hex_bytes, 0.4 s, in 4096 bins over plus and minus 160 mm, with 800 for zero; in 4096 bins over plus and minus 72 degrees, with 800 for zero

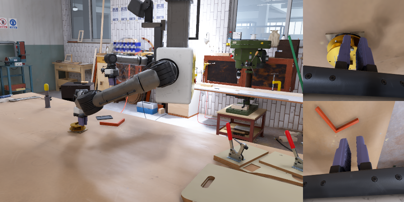R -270 294 1849, 7 100 -4, 53 0 85, 14. L -413 492 1548, -1 100 0, -57 -1 -82, 14. Base. Camera 557, 0 22 98, 100 -1 0

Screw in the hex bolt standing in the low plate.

800800800800800800D9E7D47838027FA80133DE28800800800
